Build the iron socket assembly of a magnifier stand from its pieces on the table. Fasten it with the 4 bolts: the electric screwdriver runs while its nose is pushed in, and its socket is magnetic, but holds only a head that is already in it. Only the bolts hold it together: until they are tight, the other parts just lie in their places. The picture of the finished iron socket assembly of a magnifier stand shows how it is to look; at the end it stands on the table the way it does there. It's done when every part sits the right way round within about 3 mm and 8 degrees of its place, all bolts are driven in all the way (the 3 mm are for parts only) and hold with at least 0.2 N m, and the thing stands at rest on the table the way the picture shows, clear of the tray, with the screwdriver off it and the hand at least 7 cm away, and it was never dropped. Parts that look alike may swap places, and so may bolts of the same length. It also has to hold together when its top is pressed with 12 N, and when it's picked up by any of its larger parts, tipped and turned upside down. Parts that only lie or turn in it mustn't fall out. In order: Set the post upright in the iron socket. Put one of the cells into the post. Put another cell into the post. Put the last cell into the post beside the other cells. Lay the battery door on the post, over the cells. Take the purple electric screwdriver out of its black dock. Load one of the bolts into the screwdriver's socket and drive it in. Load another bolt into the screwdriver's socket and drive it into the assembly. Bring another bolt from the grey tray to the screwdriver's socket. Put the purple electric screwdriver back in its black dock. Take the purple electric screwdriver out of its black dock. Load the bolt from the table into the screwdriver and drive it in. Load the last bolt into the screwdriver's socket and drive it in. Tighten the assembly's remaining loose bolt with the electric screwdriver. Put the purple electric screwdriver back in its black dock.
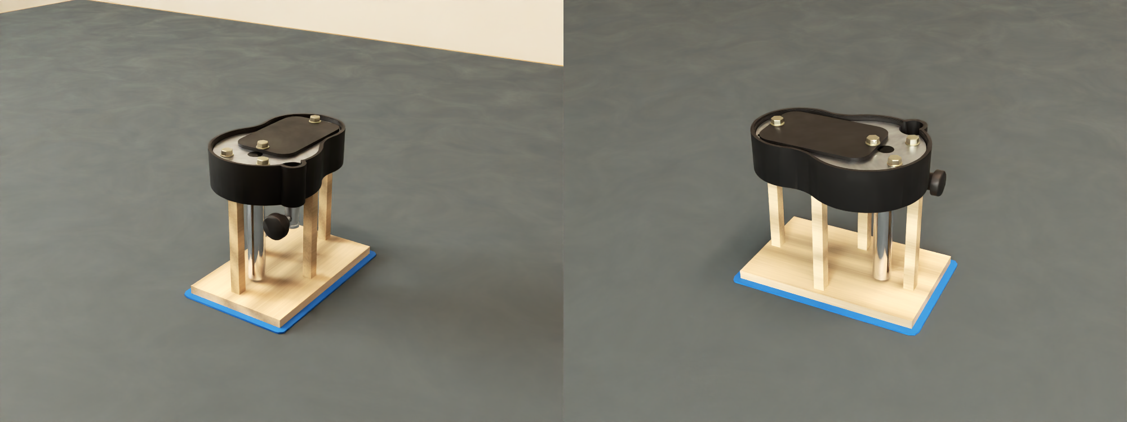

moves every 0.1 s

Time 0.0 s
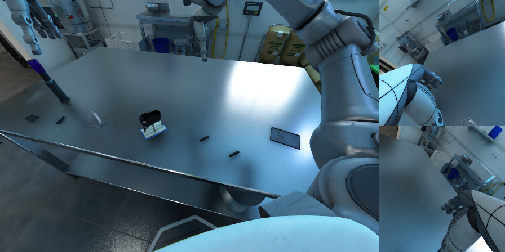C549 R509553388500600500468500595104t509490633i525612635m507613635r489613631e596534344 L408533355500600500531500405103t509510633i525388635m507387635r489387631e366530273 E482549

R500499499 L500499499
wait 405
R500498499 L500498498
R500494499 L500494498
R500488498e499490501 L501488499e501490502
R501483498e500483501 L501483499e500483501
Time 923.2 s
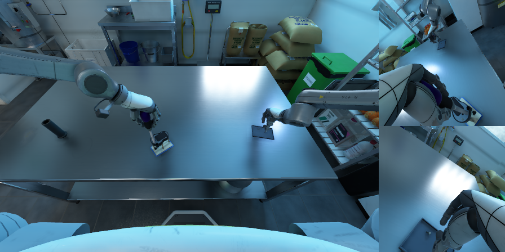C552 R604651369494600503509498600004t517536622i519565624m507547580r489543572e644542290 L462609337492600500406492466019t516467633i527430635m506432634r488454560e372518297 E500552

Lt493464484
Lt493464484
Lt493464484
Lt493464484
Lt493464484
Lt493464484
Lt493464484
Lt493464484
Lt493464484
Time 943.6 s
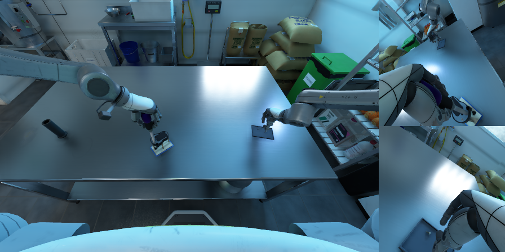C552 R604651369494600503509498600004t517536622i519565624m507547580r489543572e643542291 L462611338492600501406492466020t516468633i526431635m508433634r488454560e373519299 E500552

Lt495463483
L498500499t495463483
L498495499t495463483
L498489499t495463483
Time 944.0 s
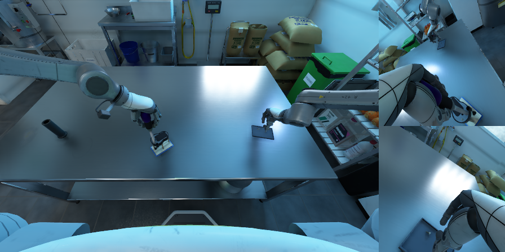C552 R604651369494600503509498600004t517536622i519565624m507547580r489543572e643542291 L462610338492600501406492466020t516468633i526430635m507432634r488454560e372519298 E500552

L499482499t495463483i497520492
L500479499t495463483m499514493
L500484498t495463483
L500491498t495463483
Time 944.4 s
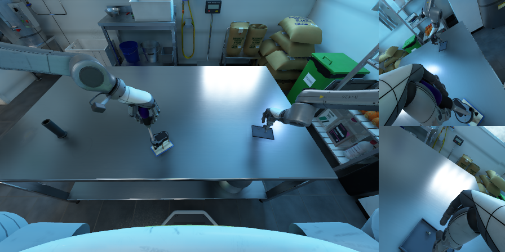C552 R604650369494600503509498600004t517536622i519565624m507547580r489543572e644542291 L462603338492600501406492466020t516467633i526430635m507432634r488454560e371517295 E500552

Lt495463483
Lt495463483
Lt495463483
Lt495463483
Lt495463483
Lt495463483
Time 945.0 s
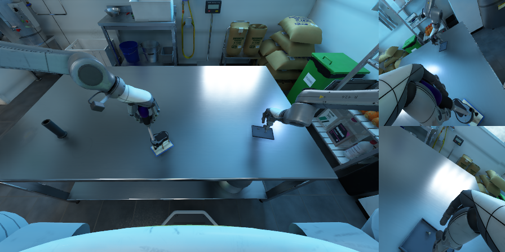C552 R604651369494600503509498600004t517536622i519565624m507547580r489543572e644542290 L462602337492600501406492466020t516467633i526430635m507432634r488454560e371516295 E500552

Lt495463483
Lt495463483
Lt495463483
Lt495463483
Lt495463483
Lt495463483
Lt495463483
Lt495463483
Lt495463483
Lt495463483
Lt495463483
Lt495463483
Lt495463483
Lt495463483
Lt495463483
Lt495463483
Lt495463483
Lt495463483
Lt495463483
Lt495463483
Lt494463483
Lt494463483
Lt494463483
Lt494463483
Lt494463483
Lt494463483
Lt494463483
Lt494463483
Lt494463483i497519493
Lt494463483
Lt494463483
Lt494463483
Lt494463483
Lt494463483
Lt494463483
Lt494463483
Lt494463483
Lt494463483
Lt495463483
Lt495463483
Lt495463483
Lt495463483m499515493
Lt495463483
Lt495463483
Lt495463483
Lt495463483
Lt495463483
Lt495463483
Lt495463483
Lt495463483
Lt495463483
Lt495463483
Lt495463483
Lt495463483
Lt495463483
Lt495463483
Lt495463483
Lt495463483
Lt495463483
Lt495463483
Lt495463483
Lt495463483
Lt495463483
Lt495463483
Lt495463483
Lt495463483
Lt495463483
Lt495463483
Lt495463483
Lt495463483
Lt495463483i495519493
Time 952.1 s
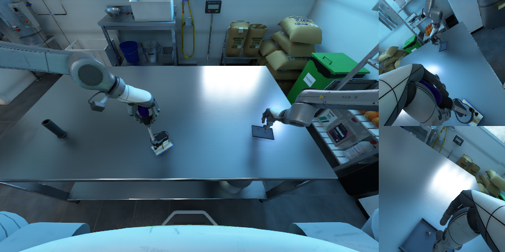C552 R604651369494600503509498600004t517536622i519565624m507547580r489543572e644542290 L462602337492600501406492466020t516467633i527431635m507432634r488454560e371516295 E500552

Lt495463483
Lt495463483
Lt495463483
Lt495463483
Lt495463483
Lt495463483
Lt495463483
Lt495463483
Lt495463483
Lt494463483
Lt494463483
Lt494463483
Lt494463483
Lt494463483
Lt494463483
Lt494463483
Lt494463483
Lt494463483
Lt494463483i498520493
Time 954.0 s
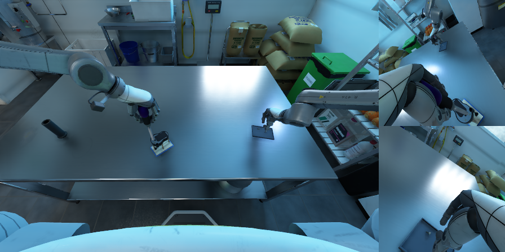C552 R604651369494600503509498600004t517536622i519565624m507547580r489543572e644542290 L462602337492600501406492466020t516467633i525430635m507432634r488454560e371516295 E500552

Lt494463483
Lt494463483
Lt494463483i496519493
Lt494463483
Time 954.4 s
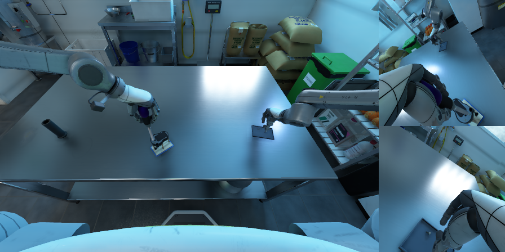C552 R604651369494600503509498600004t517536622i519565624m507547580r489543572e644542290 L462602337492600501406492466020t516467633i527430635m507432634r488454560e371516295 E500552

Lt494463483
Lt494463483
Lt494463483
Lt494463483
Lt494463483
Lt494463483
Lt494463483
Lt494463483
Lt494463483
R498503500 Lt494463483
R496508500500501500500 Lt494463483
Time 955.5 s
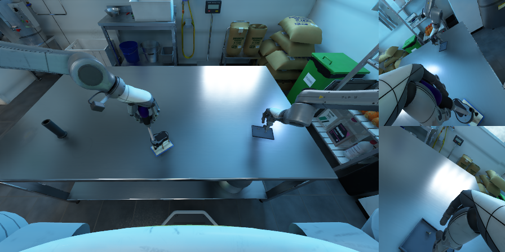C552 R604651369494600503508498600004t517536622i519565624m507547580r489543572e643543291 L462602337492600501406492466020t516467633i527430635m507432634r488454560e371516295 E500552

R494513501 Lt494463483
R493517502501501500500 Lt494463483
R495516501501502500500 Lt494463483
R496513500 Lt494463483
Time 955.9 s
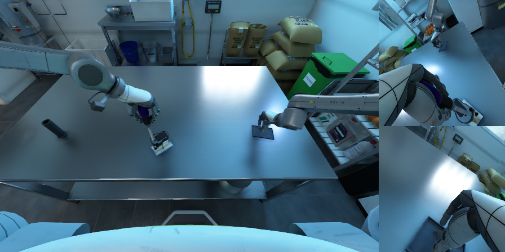C552 R602658370494600503511497599004t517536622i519565624m507547580r489543572e642549293 L462602337492600500406492466020t516467633i527430635m507432634r488454560e371516295 E500552

R497510499 Lt494463483
R498508499 Lt494463483
R499505499 Lt493463483
R500503499 Lt493463483
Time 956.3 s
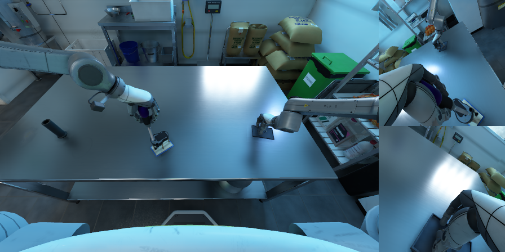C552 R601662370494600503511497599003t517536622i519565623m507547580r489543572e641552294 L462602337492600501406492466020t516467633i527430635m507432634r488454560e371516295 E500552

Lt493463483
Lt493463483
Lt493463483
Ri499502501 Lt493463483
Lt493463483
Rt500503500i500499501 Lt493463483
Rt500502499i500499500m500500499r500500499 Lt493463483
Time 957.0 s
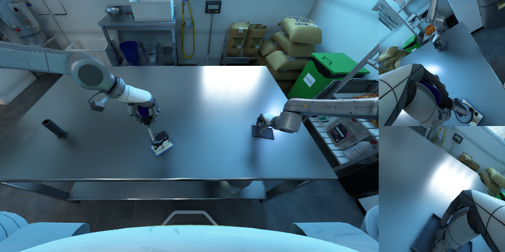C552 R601662371494600504511497599002t518537622i519564623m507547580r489543572e641552295 L462602337492600501406492466020t516467633i527430635m507432634r488454560e371516295 E500552

Rt500505499i500496499m500500497r500500497 Lt493463483
Rt501507498i501494498m500500496 Lt493463483
Rt500506498r500500497 L500498499t493463483
Rt500505499i501496499m500500497r500500497 Lt493463483
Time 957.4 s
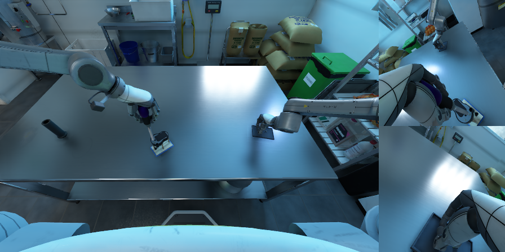C552 R601663370494600504511497599000t519544620i520558621m507547576r489544568e641552294 L462602337492600500406492466020t516467633i527430635m507432634r488454560e371516295 E500552

Rt500503499i501497499m500500497r500500497 Lt493463483
Rt500503500i500497499m500500497r500500497 Lt493463483
Rt500503499i500497499m500500497r500500497 Lt493463483
Rt500503499i500497499m500500497r500501497 Lt493463483
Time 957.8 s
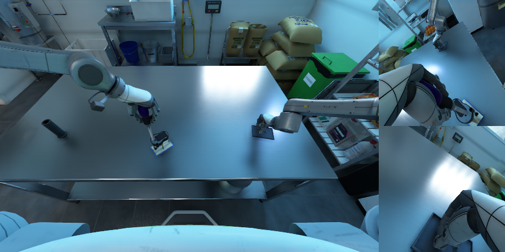C552 R601663370494600503511497599000t519545621i520557621m507547572r489544564e641552295 L462602337492600501406492466020t516467633i527430635m507432634r488454560e371516295 E500552

Rt500504499i501497499m500500497r500501497 Lt493463483
Rt500504499m500500497 Lt493463483
Rt500504499m500501498r500501498 Lt493463483
Rt500504499i500496499m500501498 Lt493463483
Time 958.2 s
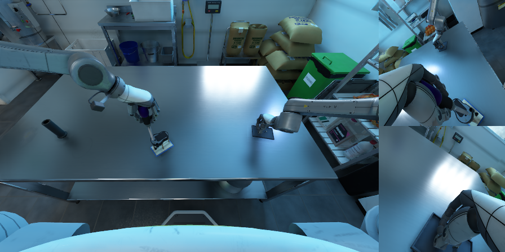C552 R601663370494600504511497599000t519545621i520557622m507547569r489545561e641552295 L462602337492600501406492466020t516467633i527430635m507432634r488454560e371516295 E500552

Rt500504499m500501499r500501499 Lt493463483
Rm500501499r499501499 Lt493463483
Rt500505498i501495498 Lt493463483
Rt500505498 Lt493463483
Rt500506498 Lt493463483
Rt500506498 Lt493463483
Rt500505498 Lt493463483
Rt500505498 Lt493463483
Rt500505498 Lt493463483
